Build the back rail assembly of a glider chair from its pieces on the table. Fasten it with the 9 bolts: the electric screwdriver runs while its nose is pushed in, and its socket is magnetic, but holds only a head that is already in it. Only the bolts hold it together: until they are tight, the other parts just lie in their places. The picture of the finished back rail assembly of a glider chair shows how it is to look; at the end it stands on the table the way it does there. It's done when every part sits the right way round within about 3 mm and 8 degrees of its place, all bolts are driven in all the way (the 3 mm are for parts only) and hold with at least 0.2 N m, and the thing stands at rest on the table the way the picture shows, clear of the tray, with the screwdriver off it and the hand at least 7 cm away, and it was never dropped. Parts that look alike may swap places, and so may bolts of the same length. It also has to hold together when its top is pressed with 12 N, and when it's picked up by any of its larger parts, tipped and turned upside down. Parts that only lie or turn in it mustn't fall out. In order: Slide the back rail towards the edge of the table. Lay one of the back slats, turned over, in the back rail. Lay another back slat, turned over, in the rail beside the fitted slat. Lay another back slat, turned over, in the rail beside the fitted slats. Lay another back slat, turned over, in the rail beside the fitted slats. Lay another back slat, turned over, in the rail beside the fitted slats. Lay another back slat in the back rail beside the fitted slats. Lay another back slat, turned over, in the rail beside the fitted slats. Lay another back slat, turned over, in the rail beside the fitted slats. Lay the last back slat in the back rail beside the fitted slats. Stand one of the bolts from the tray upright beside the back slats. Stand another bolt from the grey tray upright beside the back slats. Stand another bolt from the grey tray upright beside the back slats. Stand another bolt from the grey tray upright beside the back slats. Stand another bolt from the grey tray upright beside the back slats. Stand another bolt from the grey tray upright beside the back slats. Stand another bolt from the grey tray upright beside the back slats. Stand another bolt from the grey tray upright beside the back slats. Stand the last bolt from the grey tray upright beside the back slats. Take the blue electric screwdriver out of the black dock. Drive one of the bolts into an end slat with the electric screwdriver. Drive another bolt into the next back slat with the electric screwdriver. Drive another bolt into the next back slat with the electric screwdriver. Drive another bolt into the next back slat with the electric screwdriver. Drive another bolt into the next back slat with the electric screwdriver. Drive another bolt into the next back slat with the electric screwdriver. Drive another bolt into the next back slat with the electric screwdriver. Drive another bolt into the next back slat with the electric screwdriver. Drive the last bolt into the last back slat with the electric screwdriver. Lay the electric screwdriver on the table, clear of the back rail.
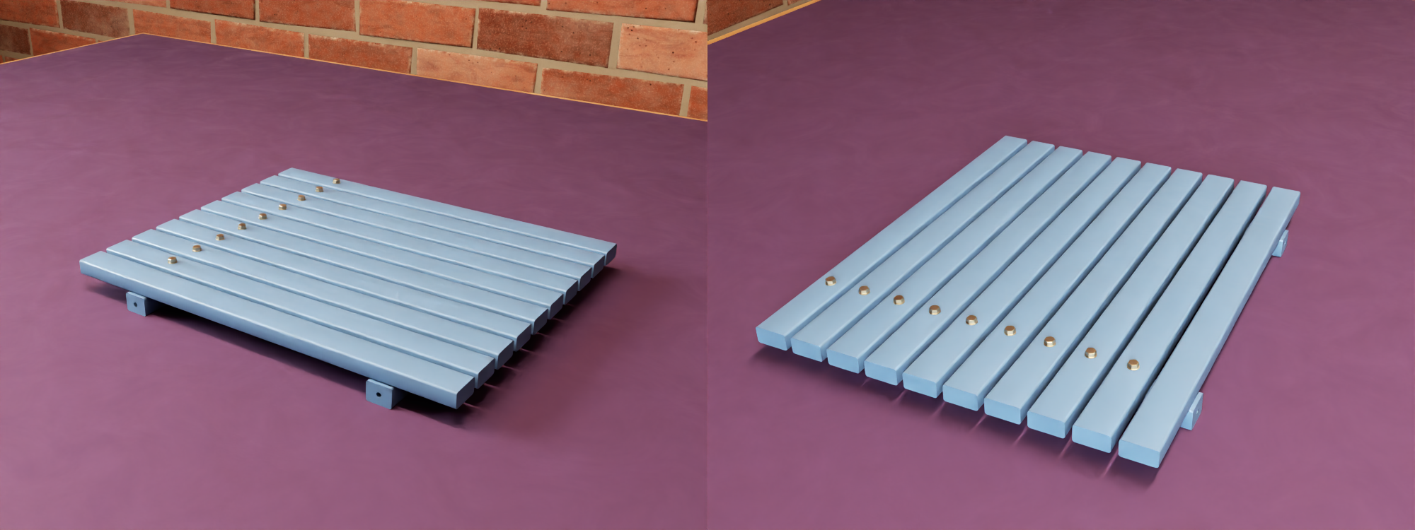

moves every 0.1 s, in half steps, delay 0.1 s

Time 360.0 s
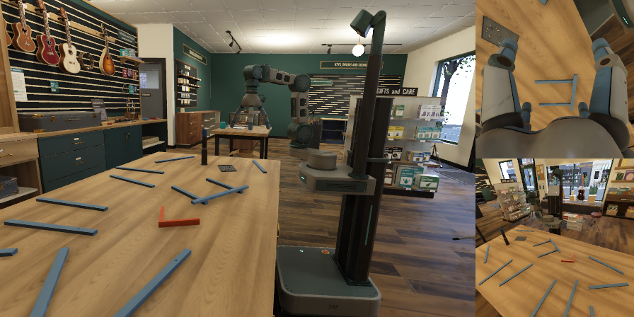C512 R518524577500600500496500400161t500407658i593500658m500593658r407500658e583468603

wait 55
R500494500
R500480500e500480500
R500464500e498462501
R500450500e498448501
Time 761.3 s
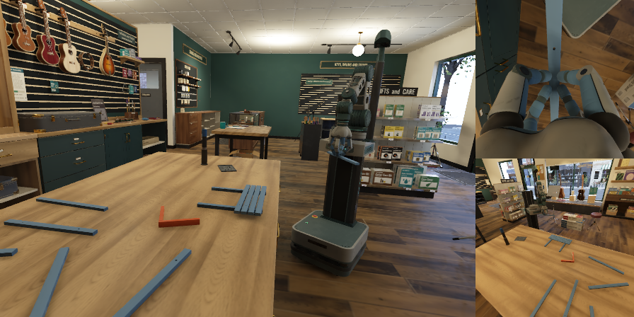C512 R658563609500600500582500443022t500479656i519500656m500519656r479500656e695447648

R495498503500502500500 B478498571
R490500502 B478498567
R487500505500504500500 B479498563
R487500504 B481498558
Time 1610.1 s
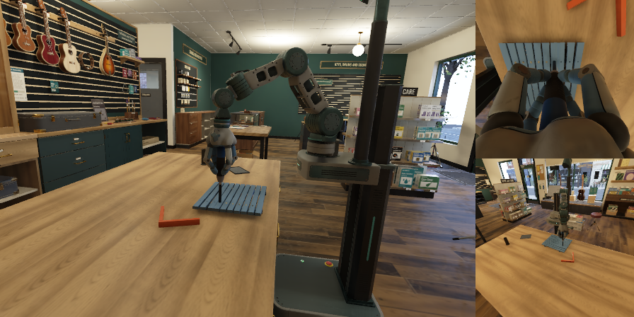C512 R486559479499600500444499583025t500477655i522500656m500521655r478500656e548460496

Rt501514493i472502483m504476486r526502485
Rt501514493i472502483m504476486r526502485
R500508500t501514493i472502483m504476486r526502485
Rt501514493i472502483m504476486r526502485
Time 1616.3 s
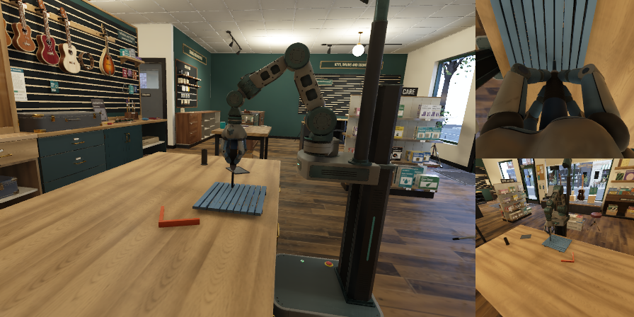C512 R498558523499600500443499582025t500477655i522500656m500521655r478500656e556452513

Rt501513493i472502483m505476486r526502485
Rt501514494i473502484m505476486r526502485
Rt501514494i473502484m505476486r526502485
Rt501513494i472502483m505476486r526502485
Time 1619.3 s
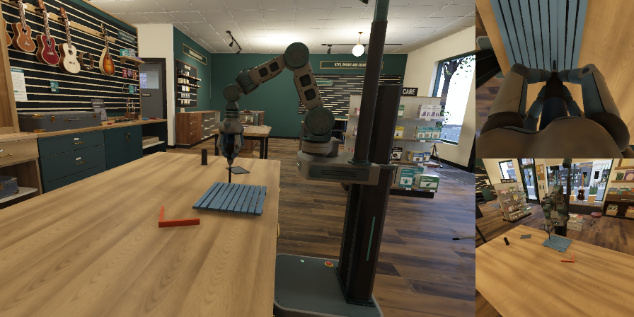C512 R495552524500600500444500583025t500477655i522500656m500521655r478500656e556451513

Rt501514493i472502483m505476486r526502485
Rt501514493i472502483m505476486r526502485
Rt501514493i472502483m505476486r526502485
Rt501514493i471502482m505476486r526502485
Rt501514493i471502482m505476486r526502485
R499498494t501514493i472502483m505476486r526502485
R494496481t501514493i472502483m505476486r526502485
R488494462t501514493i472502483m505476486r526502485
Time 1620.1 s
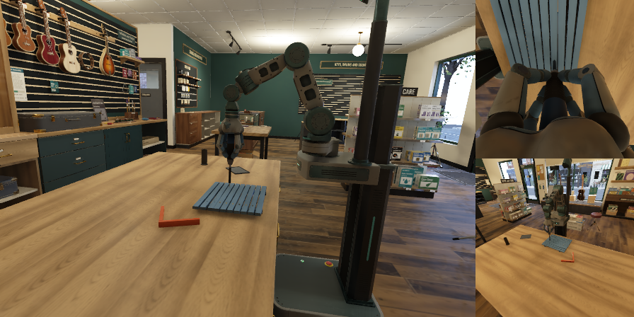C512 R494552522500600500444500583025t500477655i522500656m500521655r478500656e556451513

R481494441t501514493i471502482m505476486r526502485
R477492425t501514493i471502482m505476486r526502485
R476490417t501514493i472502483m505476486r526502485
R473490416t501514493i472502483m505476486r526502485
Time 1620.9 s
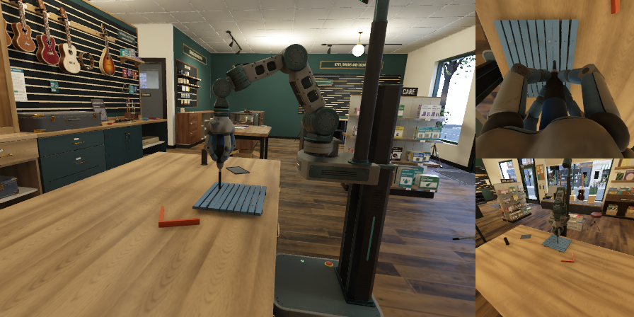C512 R484549489500600501444500583025t500477655i522500656m500521655r478500656e549456501

R483498444t501514493i472502483m505476486r526502485
R490504465t501514493i472502483m505476486r526502485
R494506485t501514493i471502482m505476486r526502484
R497504497498498501500t501514493i471502482m505476486r526503484
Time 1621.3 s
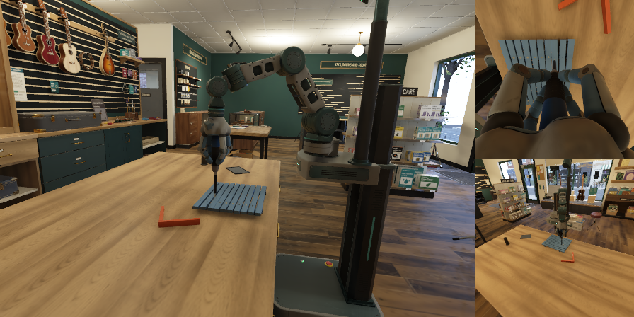C512 R481550481500600500444500583025t500477655i522500656m500521655r478500656e546459498

Rt501514493i472502483m505476486r526503485
R501498502t501514493i472502483m505476486r526503485
Rt501514493i472502483m505476486r526503485
Rt501514493i471502482m505476486r526503484
Rt501514493i471502482m505476486r526503484
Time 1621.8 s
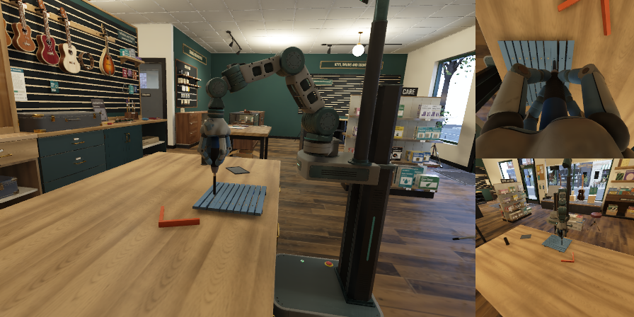C512 R481550481500600500443500582025t500477655i522500656m500521655r478500656e546459498

Rt501514493i472502483m505476486r526503485
Rt501514493i472502483m505476486r526503485
Rt501514493i472503483m505476486r526503485
Rt501514493i471503482m505476486r526503484
Rt501514493i471503482m505476486r526503484
Rt501514493i472503483m505476486r526503485
Rt501514493i472503483m505476486r526503485
Rt501514493i472503483m505476486r526503485
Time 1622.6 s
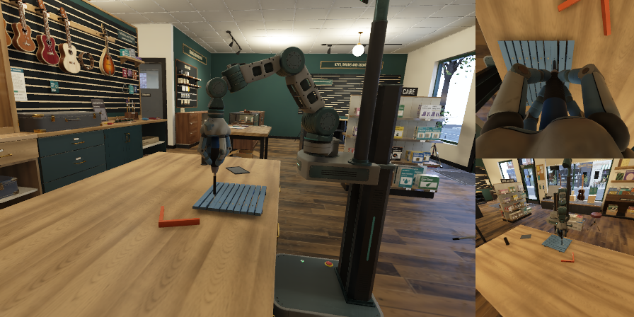C512 R481550481500600500443500582025t500477655i522500656m500521655r478500656e546459498

Rt501514493i472503482m505476486r526503484
Rt501514493i471503482m505476486r526503484
Rt501514493i472503483m505476486r526503485
Rt501514493i472503483m505476486r526503485
Rt501514493i472503483m505476486r526503485
Rt501514493i472503483m505476486r526503485
Rt501514493i472503483m505476486r526503485
R500500500t501514493i472503483m505476486r526503485
R502502499t501514493i472503483m505476486r526503485
R502506499t501514493i472503483m505476486r526503485
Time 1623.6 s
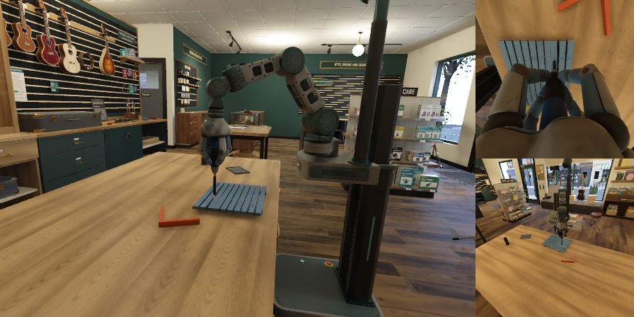C512 R481551481500600500443500582025t500477655i522500656m500521655r478500656e546459498

R502510499t501514493i472503483m505476486r526503485
R502510499t501514493i472503483m505476486r526503485
R501506497t501514493i472503483m505476486r526503485
Rt501514493i472503483m505476486r526503485
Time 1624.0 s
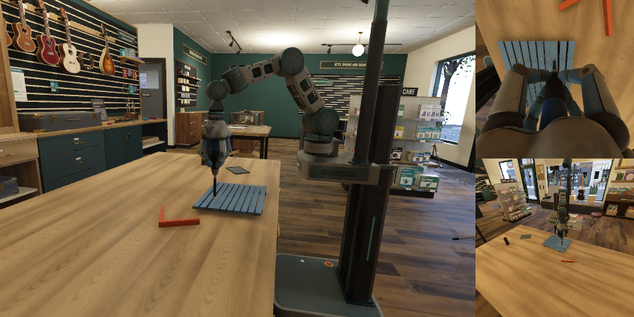C512 R481553480500600500443500582025t500477655i522500656m500521655r478500656e545459498

R500498500t501514493i472503483m505476486r526503485
Rt501514493i472503483m505476486r526503485
Rt501514493i472503483m505476486r526503485
Rt501514493i472503483m505476486r526503485
Rt501514493i472503483m505476486r526503485
Rt501514493i472503483m505476486r526503485
Rt501514493i472503483m505476486r526503485
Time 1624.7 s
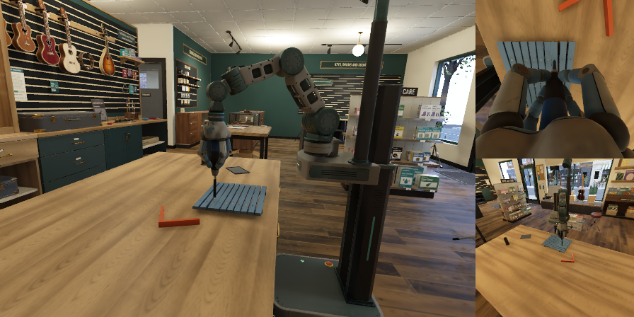C512 R481553480500600500443500582025t500477655i522500656m500521655r478500656e545459498

Rt501514493i472503483m505476486r526503485
R500500500t501514493i472503483m505476486r526503485
Rt501514493i472503483m505476486r526503485
R501502502t501514493i472503483m505476486r526503485
R501504502t501514493i472503483m505476486r526503485e500508496
R501504502t501514493i472503483m505476486r526503485
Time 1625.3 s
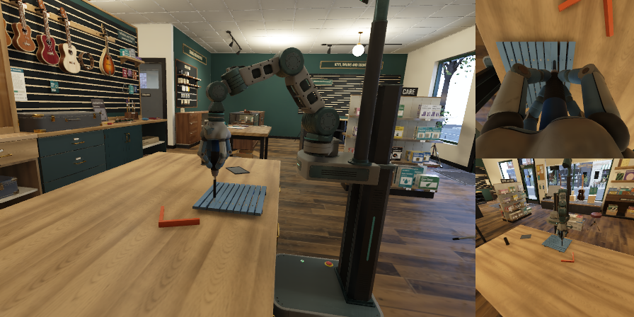C512 R481554480500600500443500582025t500477655i522500656m500521655r478500656e545460497

R502500499t501514493i472503483m505476486r526503485
Rt501514493i472503483m505476486r526503485
Rt501514493i472503483m505476486r526503485
Rt501514493i472503483m505476486r526503485
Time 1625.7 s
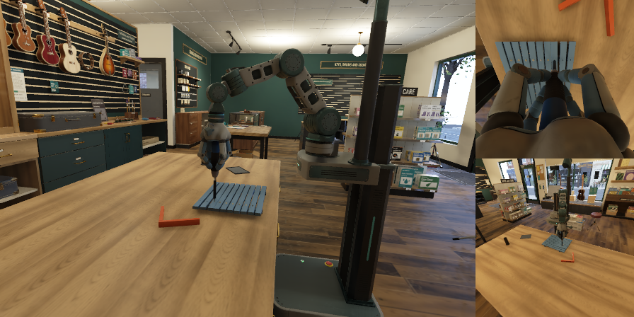C512 R481554480500600500443500582025t500477655i522500656m500521655r478500656e546460497

Rt501514493i472503483m505476486r526503485
Rt501514493i472503483m505476486r526503485
Rt501514493i472503483m505476486r526503485
Rt501514493i472503483m505476486r526503485
Rt501514493i472503483m505476486r526503485
R500500500t501514493i472503483m505476486r526503485
R498502501t501514493i472503483m505476486r526503485
R496504500t501514493i472503483m505476486r526503485
R496504500t501514493i472503483m505476486r526503485
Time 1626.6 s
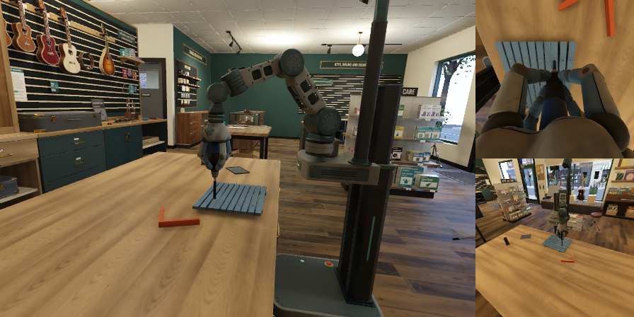C512 R481555480500600500443500582025t500477655i522500656m500521655r478500656e545461497

R498504501t501514493i472503483m505476486r526503485
R499502503t501514493i471503482m505476486r526503484
R499502503t501514493i472503483m505476486r526503485
Rt501514493i472503483m505476486r526503485
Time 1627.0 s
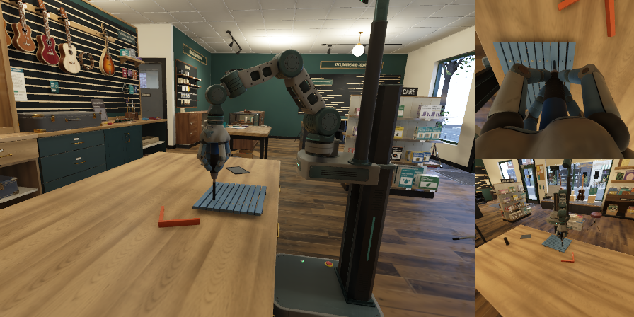C512 R480556480500600500443500582025t500477655i522500655m500521655r478500656e544461497

R500502500t501514493i472503483m505476486r526503485
Rt501514493i472503483m505476486r526503485
R502504499t501514493i472503483m505476486r526503485
R500504500t501514493i472503483m505476486r526503485
R498504501t501514493i472503483m505476486r526503484
R496504502t501514493i472503483m505476486r526503484
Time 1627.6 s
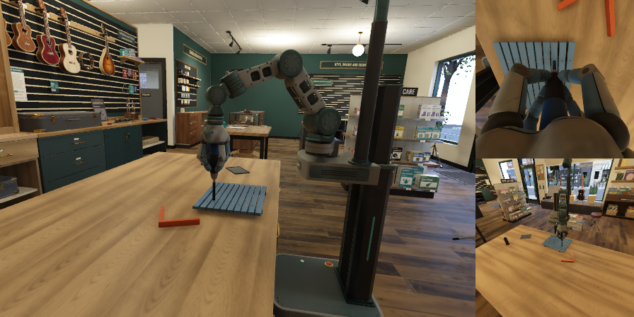C512 R480556480500600500443500582025t500477655i521500655m500521655r478500656e544461497

Rt501514493i472503483m505476486r526503485
R498504501t501514493i472503483m505476486r526503485
R500504500t501514493i472503483m505476486r526503485
R502506499t501514493i472503483m505476486r526503485
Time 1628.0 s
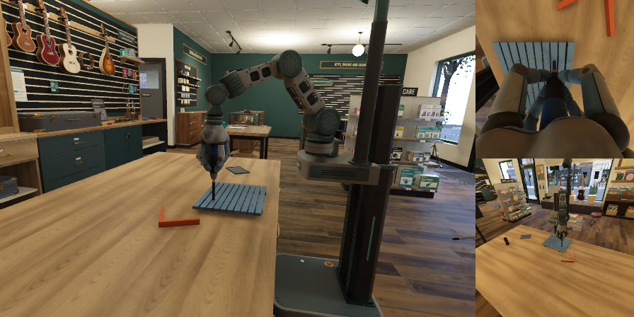C512 R480556480500600500443500582025t500477655i521500655m500521655r478500656e544462497

R502508499t501514493i472503483m505476486r526503485
R501508502t501514493i472503483m505476486r526503484
R501510502t501514493i472503483m505476486r526503484
Rt501514493i472503483m505476486r526503485
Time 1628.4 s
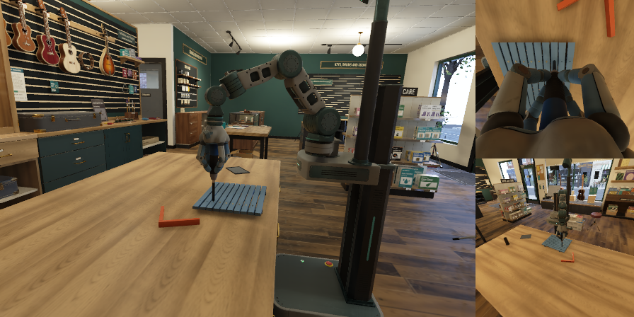C512 R480557480500600500443500582025t500477655i521500655m500521655r478500656e544462497

R501508502t501514493i472503483m505476486r526503485
Rt501514493i472503483m505476486r526503484
R500508500t501514493i472503483m505476486r526503485
R502508499t501514493i472503483m505476486r526503484
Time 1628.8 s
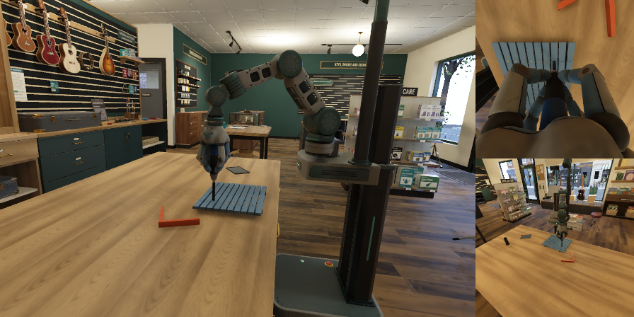C512 R480557480500600500443500582025t500477655i521500655m500521655r478500656e543462497

Rt501514493i472503483m505476486r526503485
R500508500t501513493i472503483m505476486r526503485
Rt501513493i473503483m505476486r526503484
R500510500t501514493i472503483m505476486r526503485
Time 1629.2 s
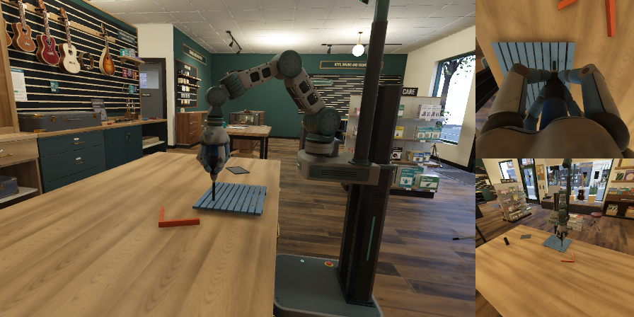C512 R480558480500600500443500582025t500477655i521500655m500521655r478500656e543462497

Rt501514494i472503483m505476486r526503485
Rt501514493i472503483m505476486r526503484
R502506499t501514493i472503483m505476486r526503484
Rt501514493i472503483m505476486r526503484
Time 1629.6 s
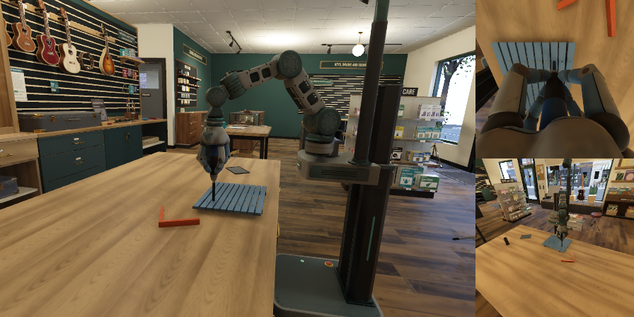C512 R480558480500600500443500582025t500477655i521500655m500521655r478500656e543462497

Rt501513494i472503484m505476486r526503485
Rt501513494i473503484m505476486r526503485
R500508500t501514493i472503483m505476486r526503485
Rt501514494i472503483m505476486r526503485
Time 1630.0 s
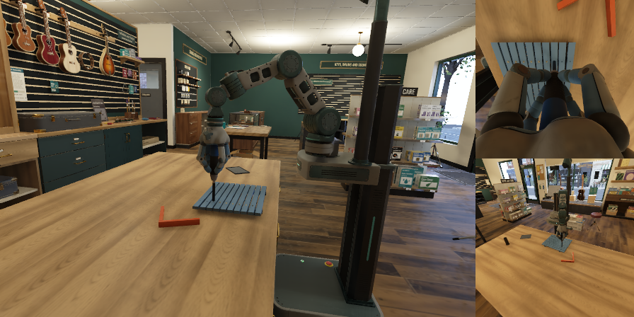C512 R480558480499600500443500582025t500477655i521500655m500521655r478500656e543462497

Rt501513494i472503483m505476486r526503485
Rt501513494i472503483m505476486r526503485
Rt501514493i472503483m505476486r526503485
Rt501514493i472503483m505476486r526503485
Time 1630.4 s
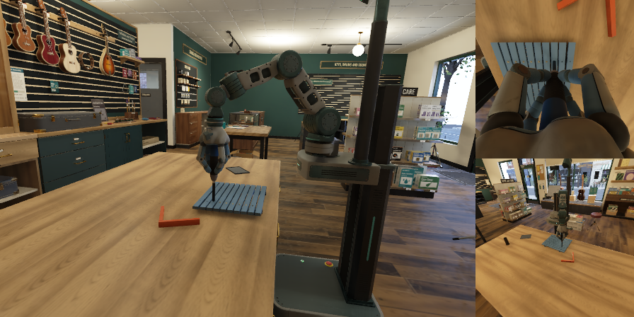C512 R480558480500600500443500582025t500477655i521500655m500521655r478500656e543462497

R501508502i472503483m505476486r526503485
Rt501513494i472503483m505475486r526503485
R500508500t501513494i472503484m505476486r526503485
Rt501514494i472503484m505476486r526503485
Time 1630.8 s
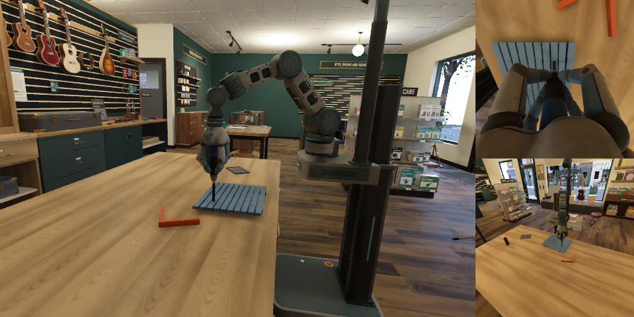C512 R480558480499600500443500582025t500477655i521500655m500521655r478500656e543462497

R500508500t501514494i472503483m505476486r526503485
Ri472503483m505475486r526503485
Rt501513493i472503483m505475486r526503485
Rt501514493i472503483m505475486r526503485
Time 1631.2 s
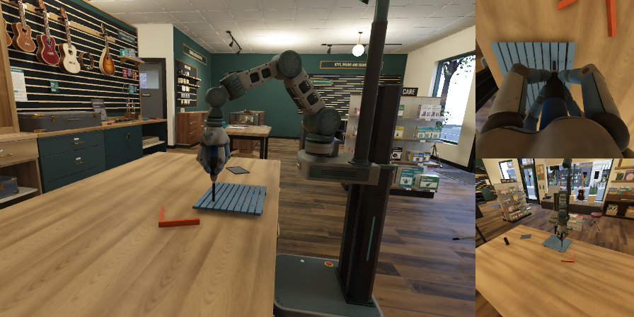C512 R480558480500600500443500582025t500477655i521500655m500521655r478500656e543462497

R501508502t501514493i472503483m505476486r526503485
Rt501513494i472503483m505475486r526503485
Rt501513494i472503483m505475486r526503485
R500508500t501513493i472503483m505475486r526503485
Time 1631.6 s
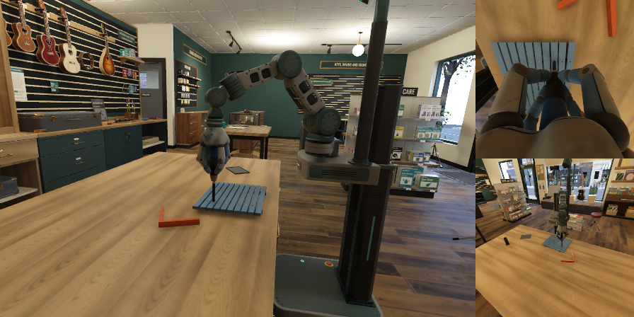C512 R480558480500600500443500582025t500477655i521500655m500521655r478500656e543462497

Rt501513493i472503483m505476486r526503485
Rt501513494i472503483m505476486r526503485
Rt501513494i472503483m505476486r526503485
Rt501513494i472503483m505475486r526503485
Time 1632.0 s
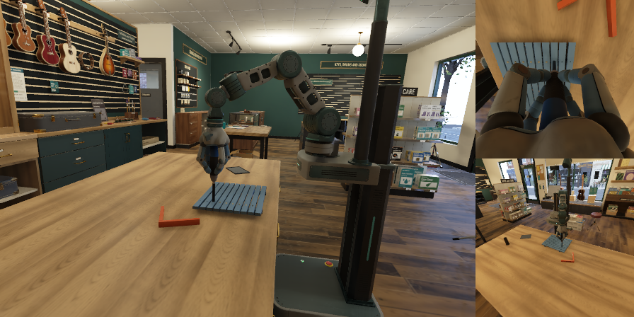C512 R480559480500600500443500582025t500477655i521500655m500521655r478500656e543462497

R500508500t501513494i472503483m505476486r526503485
Rt501513494i472503483m505476486r526503485
R501508502t501513494i472503483m505476486r526503485
Rt501513494i472503483m505475486r526503485
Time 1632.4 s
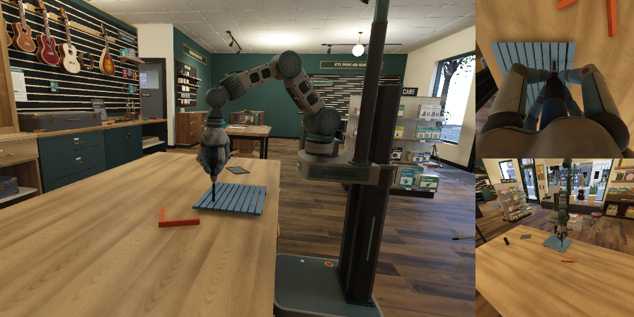C512 R480559480500600500443500582025t500477655i521500655m500521655r478500656e543462497

Rt501513494i472503483m505476486r526503485
Rt501513494i472503483m505476486r526503485
Rt501513494i472503483m505476486r526503485
Rt501513494i472503483m505476486r526503485
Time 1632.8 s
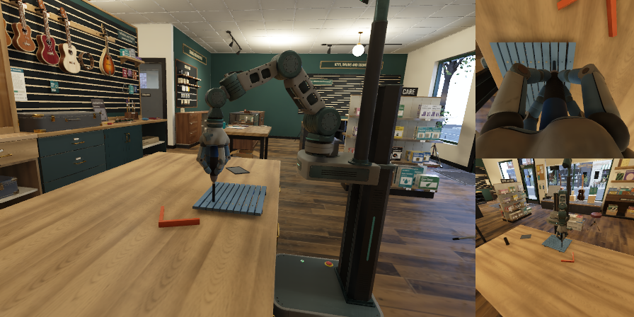C512 R480559480499600500443500582025t500477655i521500655m500521655r478500656e543462497

Rt501513494i472503483m505476486r526503485
R500508500t501513494i472503483m505476486r526503485
Rt501513494i472503483m505476486r526503485
Rt501513494i473503484m505475486r526503485
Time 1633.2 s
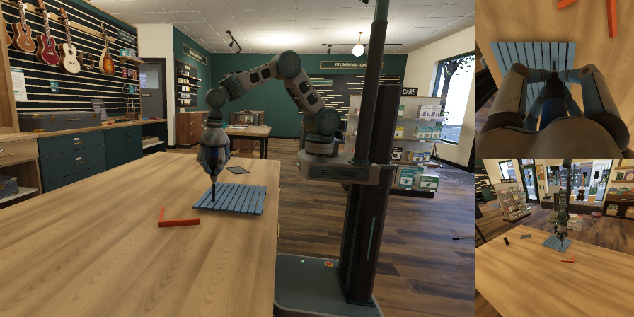C512 R480559480499600500443500582025t500477655i522500656m500521655r478500656e543462497

Rt501513494i473503484m505475486r526503485
Rt501513494i472503483m505475486r526503485
Rt501513494i472503483m505475486r526503485
Rt501513494i472503483m505475486r526503485
Rt501513494i472503484m505475486r526503485
Rt501513494i473503484m505475486r526503485
Rt501513494i472503484m505475486r526503485
Rt501513494i472503483m505475486r526503485
Rt501513494i472503483m505475486r526503485
Rt501513494i472503483m505475486r526503485
Rt501513494i472503484m505475486r526503485
Rt501513494i472503484m505475486r526503485
Rt501513494i472503483m505475486r526503485
Rt501513494i472503483m505475486r526503485
Rt501513494i472503483m505475486r526503485
Rt501513494i472503483m505475486r526503485
Rt501513494i472503483m505475486r526503485
Rt501513494i472503483m505475486r526503485
Rt501513494i472503483m505475486r526503485
Rt501513494i472503483m505475486r526503485
Rt501513494i472503483m505475486r526503485
Rt501513494i472503483m505475486r526503485
Rt501513494i472503483m505475486r526503485
Rt501513494i472503483m505475486r526503485
Rt501513494i472503483m505475486r526503485
Rt501513494i472503483m505475486r526503485
Rt501513494i472503483m505475486r526503485
Rt501513494i472503483m505475486r526503485
Rt501513494i472503483m505475486r526503485
Rt501513494i472503483m505475486r526503485
Rt501513494i472503483m505475486r526503485
Rt501513494i472503483m505475486r526503485
Rt501513494i472503483m505475486r526503485
Rt501513494i472503483m505475486r526503485
Rt501513494i472503483m505475486r526503485
Rt501513494i472503483m505475486r526503485
Rt501513494i472503483m505475486r526503485
Rt501513494i472503483m505475486r526503485
Rt501513494i472503483m505475486r526503485
Rt501513494i472503483m505475486r526503485
Rt501513494i472503483m505475486r526503485
Rt501513494i472503483m505475486r526503485
Rt501513494i472503483m505475486r526503485
Rt501513494i472503483m505475486r526503485
Rt501513494i472503483m505475486r526503485
R502506499t501513494i472503483m505475486r526503485
R502502499t501513494i472503483m505475486r526503485
